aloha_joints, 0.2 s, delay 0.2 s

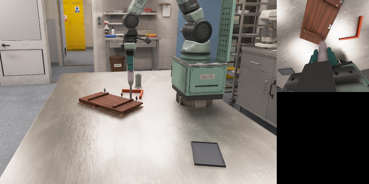R joints -9 23 -3 130 3 28 18, 354 14 209, -1 0 -100, -23 -97 0, 32. Camera 513 1210 443, -16 -94 -29, -99 16 0
[-0.162, 0.399, -0.046, 2.266, 0.046, 0.487, 0.316, 0.34]

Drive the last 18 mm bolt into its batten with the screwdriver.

[-0.160, 0.407, -0.045, 2.267, 0.048, 0.478, 0.314, 0.00]
